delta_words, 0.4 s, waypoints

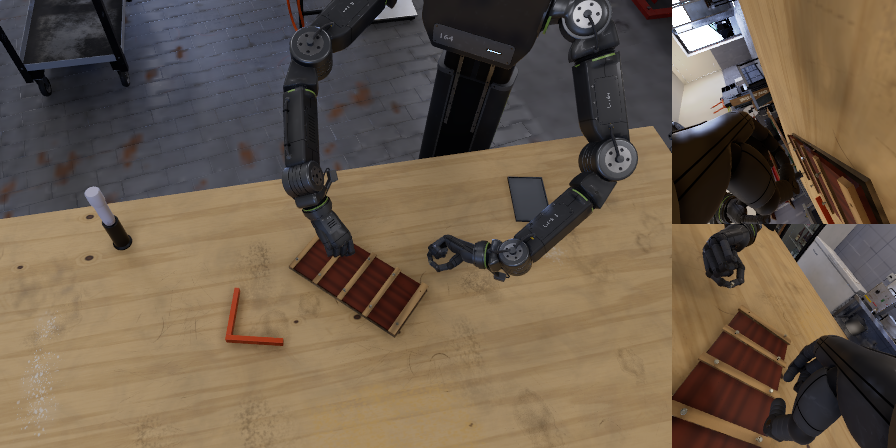R 13 1076 641, 0 100 0, 68 0 -73, 12, tips 14 22 90, 14 56 92, 5 36 62, -8 34 55, -18 33 50. L 229 1136 636, -85 41 -32, 33 -6 -94, 0, tips 15 -33 91, 16 -43 92, 5 -36 59, -9 -34 52, -18 -33 47. Base. Camera 1200, 1 84 55, 100 -1 0

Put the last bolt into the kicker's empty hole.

R left 4 down 2 tipaway 0t500500500i501501500m500500500r500500500l500500500 L left 3 down 1 tipaway 0t500498500i500501499m500500500r500500500l500500500 B559417601
